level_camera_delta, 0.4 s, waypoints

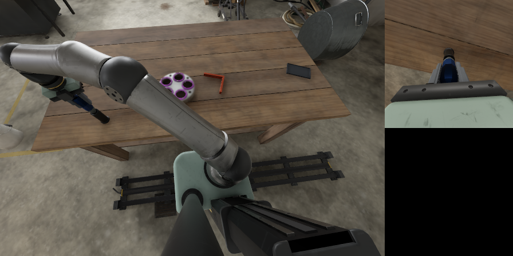R -484 479 332, 0 100 1, 89 -1 46, 33. Base. Camera 631, 0 91 40, 100 0 0

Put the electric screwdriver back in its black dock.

R500511500500500500490 B500500500
